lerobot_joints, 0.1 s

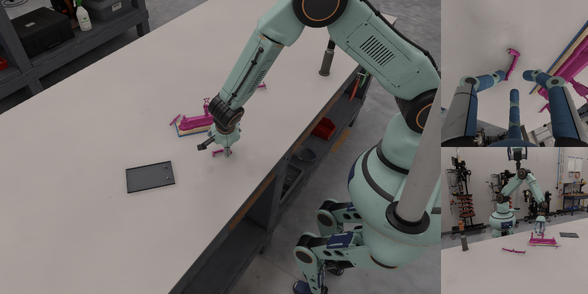R joints -30 39 108 -55 34 125, 443 165 38, 24 -32 -92, 65 -65 40, 36, tips 0 -26 146, 22 13 147, -23 13 147. Torso joints 253. Base. Camera -13 787 836, 42 -55 -73, -80 -60 -1
{"j1.pos": -30.3, "j2.pos": 39.0, "j3.pos": 108.3, "j4.pos": -55.2, "j5.pos": 34.4, "j6.pos": 124.5, "grip.pos": 25, "thumb_x.pos": 0.0, "thumb_y.pos": -26.5, "thumb_z.pos": 146.4, "index_x.pos": 22.0, "index_y.pos": 12.6, "index_z.pos": 147.1, "middle_x.pos": -22.6, "middle_y.pos": 13.1, "middle_z.pos": 146.8, "t1.pos": 253.0, "forward.pos": 0.0, "left.pos": 0.0, "turn_left.pos": 0.0}

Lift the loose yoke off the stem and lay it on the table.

{"j1.pos": -28.6, "j2.pos": 37.6, "j3.pos": 108.1, "j4.pos": -48.1, "j5.pos": 32.6, "j6.pos": 116.6, "grip.pos": 25, "thumb_x.pos": 0.0, "thumb_y.pos": -26.6, "thumb_z.pos": 146.4, "index_x.pos": 22.1, "index_y.pos": 12.6, "index_z.pos": 147.0, "middle_x.pos": -22.2, "middle_y.pos": 13.5, "middle_z.pos": 146.8, "t1.pos": 253.0, "forward.pos": 0.0, "left.pos": 0.0, "turn_left.pos": 0.0}
